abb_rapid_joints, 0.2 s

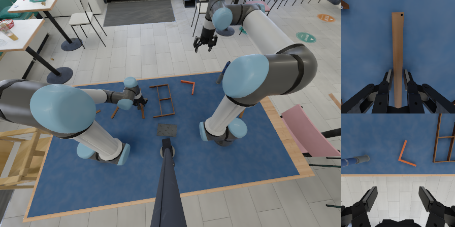R joints -4 5 88 94 90 -4, 598 -324 322, 0 0 -100, 0 100 0, 85. L joints 18 9 135 144 90 23, 394 172 25, 0 0 -100, -9 100 0, 25. Camera -99 -8 843, 43 -6 -90, -13 -99 0
T_ROB_R: MoveAbsJ [-4.2,5.1,88.4,93.5,90.0,-4.2], vmax, fine, tool0;
T_ROB_R: g_MoveTo 85.2;
T_ROB_L: MoveAbsJ [17.8,8.8,135.5,144.4,90.0,23.2], vmax, fine, tool0;
T_ROB_L: g_MoveTo 24.8;

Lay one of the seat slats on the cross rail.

T_ROB_L: MoveAbsJ [18.0,8.6,135.3,143.9,90.0,23.4], vmax, fine, tool0;
T_ROB_L: g_MoveTo 8.0;
